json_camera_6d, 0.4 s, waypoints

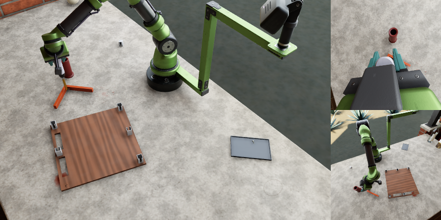R -448 -206 1275, -27 17 95, 89 -34 31, 39. Camera 970, 0 -68 -74
{"arm": {"position": [-0.448, -0.206, 1.275], "rotation": [-0.378, -0.924, 0.054, 0.886, -0.344, 0.311], "gripper": 0.039}}

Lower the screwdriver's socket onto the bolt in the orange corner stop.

{"arm": {"position": [-0.450, -0.201, 1.282], "rotation": [-0.378, -0.924, 0.055, 0.886, -0.344, 0.311], "gripper": 0.029}}
